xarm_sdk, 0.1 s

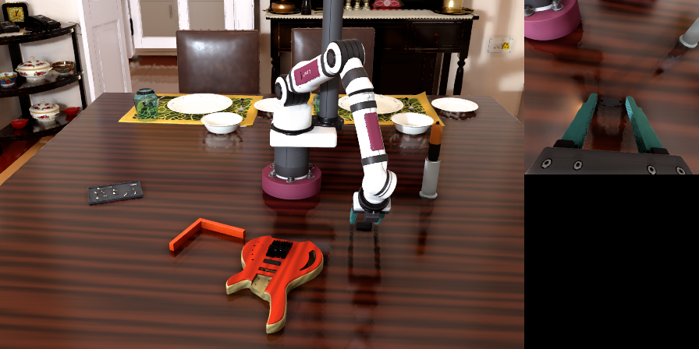R 230 185 785, -66 1 -75, 1 100 0, 49. Camera 1430 4 1467, -90 -6 -42, -6 100 -1
arm.set_servo_cartesian([229.9, 184.9, 785.2, 179.9, -41.6, 179.6])
arm.set_gripper_position(522)

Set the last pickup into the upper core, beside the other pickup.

arm.set_servo_cartesian([229.3, 184.6, 786.2, 179.6, -32.6, 180.4])
